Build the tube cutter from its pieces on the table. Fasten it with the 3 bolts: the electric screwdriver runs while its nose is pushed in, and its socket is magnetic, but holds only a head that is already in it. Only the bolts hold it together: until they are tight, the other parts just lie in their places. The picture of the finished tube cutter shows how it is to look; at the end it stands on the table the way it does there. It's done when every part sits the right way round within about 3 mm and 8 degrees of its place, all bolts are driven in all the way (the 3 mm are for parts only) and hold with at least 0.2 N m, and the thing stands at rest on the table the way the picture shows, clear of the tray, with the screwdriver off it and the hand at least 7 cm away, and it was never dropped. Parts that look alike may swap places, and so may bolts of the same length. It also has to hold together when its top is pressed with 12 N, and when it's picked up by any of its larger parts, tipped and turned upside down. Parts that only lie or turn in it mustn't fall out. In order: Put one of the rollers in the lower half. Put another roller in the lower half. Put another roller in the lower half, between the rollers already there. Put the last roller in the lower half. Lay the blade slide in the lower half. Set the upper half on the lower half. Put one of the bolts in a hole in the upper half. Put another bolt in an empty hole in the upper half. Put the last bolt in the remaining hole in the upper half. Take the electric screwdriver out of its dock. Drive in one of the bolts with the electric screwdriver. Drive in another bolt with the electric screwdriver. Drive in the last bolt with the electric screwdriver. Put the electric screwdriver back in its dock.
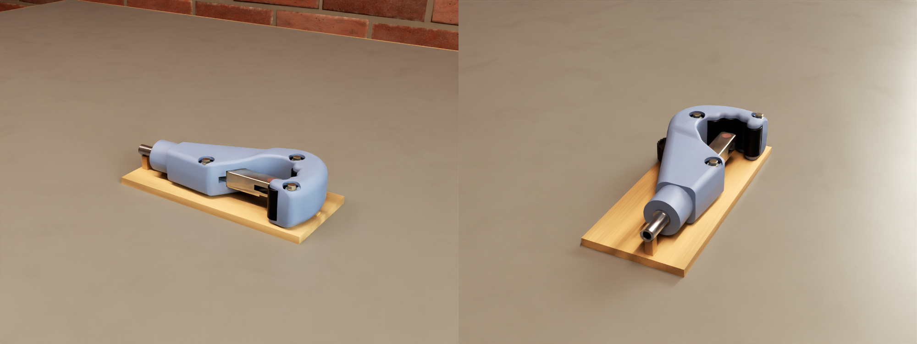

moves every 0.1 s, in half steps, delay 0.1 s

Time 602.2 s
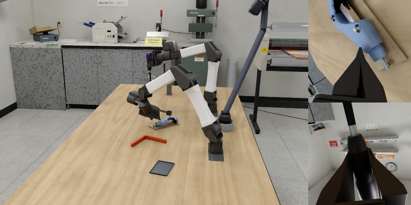C516 R486600824415524546455508411029 L508650695524565572450572452000

R432468369509446514500
R437464366510446516500
R445464364508446517500
R455466360508444517500
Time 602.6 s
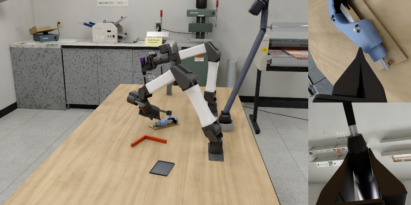C516 R477603802405526517484508402029 L508650695524565572450572452000

R462468359508444517500
R468468357506444517500
R478468353504444518500
R487468351504444518500
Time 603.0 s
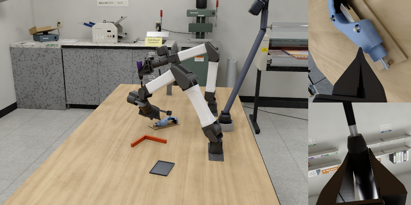C516 R473605778405527487516507402029 L508650695524565572450572452000

R496470354504444518500
R505470356502444520500
R516472360500442518500
R524474360500442518500
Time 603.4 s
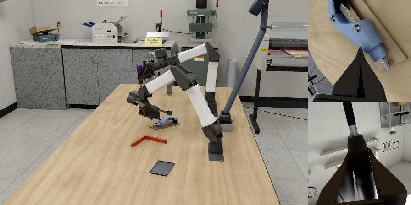C516 R475607754413527458545506411029 L508650695524565572450572452000

R530474361498442519500
R538476361498442519500
R549478363495440517500
R558478367493440518500
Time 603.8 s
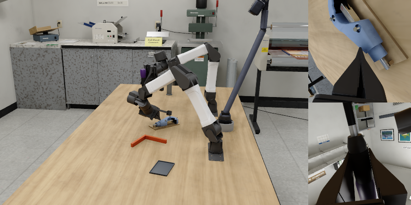C516 R482609731432525432571504430029 L508650695524565572450572452000

R565478372493440518500
R572476377492440518500
R577474382491440516500
R582474393489442517500
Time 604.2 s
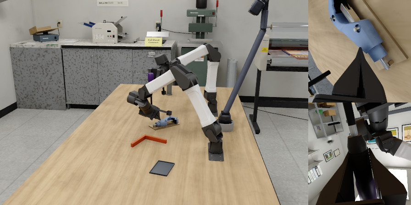C516 R494610710457522412590503457029 L508650695524565572450572452000

R581476408491446514500
R576478423490452512500
R566482435490458512500
R553488448490466510500
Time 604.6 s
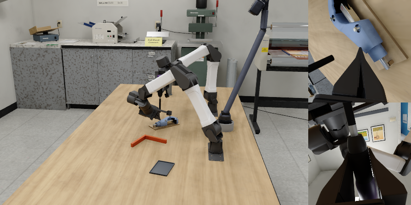C516 R508610696484518403599503484029 L508650695524565572450572452000

R539496463492474512500
R525500474492482512500
R513502483
R504498489
